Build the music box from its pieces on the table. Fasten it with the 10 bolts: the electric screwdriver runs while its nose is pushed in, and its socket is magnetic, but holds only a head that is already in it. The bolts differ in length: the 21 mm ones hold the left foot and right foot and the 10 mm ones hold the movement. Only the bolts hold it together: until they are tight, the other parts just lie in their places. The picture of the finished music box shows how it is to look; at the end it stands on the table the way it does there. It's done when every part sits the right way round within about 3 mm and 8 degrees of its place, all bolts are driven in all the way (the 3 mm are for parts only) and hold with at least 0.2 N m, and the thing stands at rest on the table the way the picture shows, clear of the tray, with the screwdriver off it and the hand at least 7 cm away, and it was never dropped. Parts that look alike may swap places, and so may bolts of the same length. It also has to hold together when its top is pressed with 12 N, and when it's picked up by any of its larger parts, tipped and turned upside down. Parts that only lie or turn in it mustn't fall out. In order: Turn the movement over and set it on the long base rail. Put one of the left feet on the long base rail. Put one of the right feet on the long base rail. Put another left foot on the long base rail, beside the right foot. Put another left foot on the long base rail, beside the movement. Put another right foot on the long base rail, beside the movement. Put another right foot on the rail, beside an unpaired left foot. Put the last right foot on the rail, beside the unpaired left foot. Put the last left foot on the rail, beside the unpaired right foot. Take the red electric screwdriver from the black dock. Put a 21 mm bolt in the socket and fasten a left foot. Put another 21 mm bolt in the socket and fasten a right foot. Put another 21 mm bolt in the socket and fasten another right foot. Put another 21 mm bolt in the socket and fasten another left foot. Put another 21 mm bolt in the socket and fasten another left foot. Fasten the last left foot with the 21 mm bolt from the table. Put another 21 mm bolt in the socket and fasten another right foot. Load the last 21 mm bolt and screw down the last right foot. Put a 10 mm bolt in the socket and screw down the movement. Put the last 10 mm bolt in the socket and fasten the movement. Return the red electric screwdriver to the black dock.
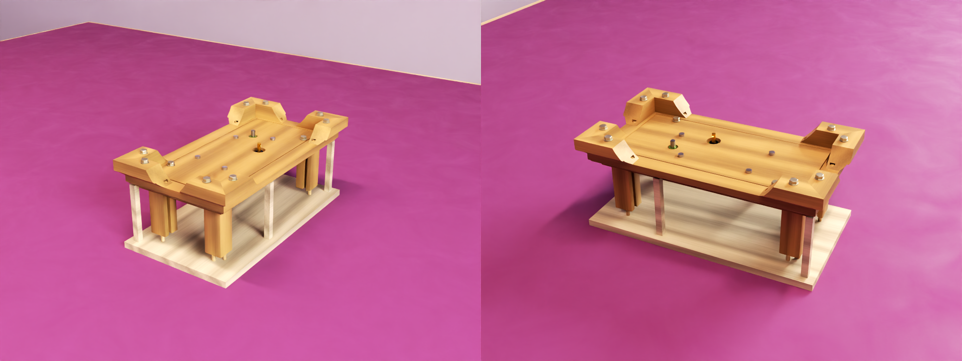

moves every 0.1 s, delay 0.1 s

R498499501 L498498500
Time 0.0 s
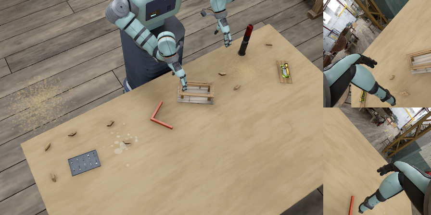C559 R524792461499600501552502414081t513490603i518589604m503589605e503808517 L582796530499600499448500585081t513510603i518411604m503410605e623764600

hold
R499498500 L499499501
L499499501
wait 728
R498502501 L498501500e500496500
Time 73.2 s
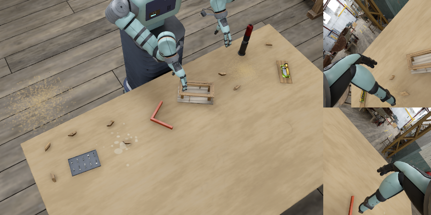C559 R524792461499600501552502414081t513490603i518589604m503589605e503808517 L582796530499600500448500585081t513510603i518411604m503410605e623764600

R499510500e499512496 L499509500e501492502
R499518499e504520497 L499518500e502497501
R499525498501500500500e511524500 L499522499
R501532497502500501500e510528499 L500522499e503510498
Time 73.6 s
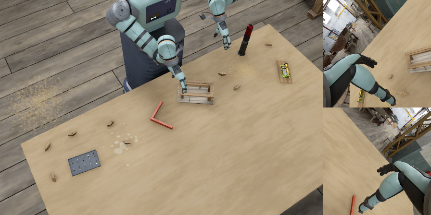C559 R524798460499600502552502414081t513490603i518589604m503589605e503813517 L582802530500600500448500585081t513510603i518411604m503410605e624763600

R502534496502500502500e506530496 L499519500
R501525497502500501500e503523495 L498511502e501504499
R499510500 L497502503
hold
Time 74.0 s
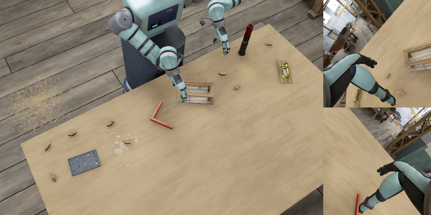C559 R526812458497600505552506415081t513490603i518589604m503589605e507825516 L582810529499600499448500585081t513510603i518411604m503410605e625767600

L497497502
hold
hold
L500500499
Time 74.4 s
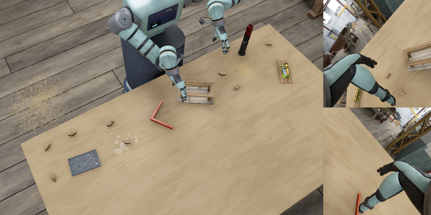C559 R525811459497600505552506415081t513490603i518589604m503589605e506825517 L582809530499600499448500585081t513510603i518411604m503410605e625766600

hold
hold
hold
hold
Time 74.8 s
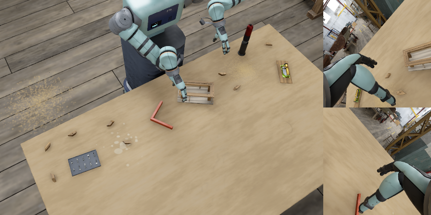C559 R525811459497600505552506415081t513490603i518589604m503589605e506825516 L582810530499600499448500585081t513510603i518411604m503410605e625766600

R499499500
hold
hold
hold
hold
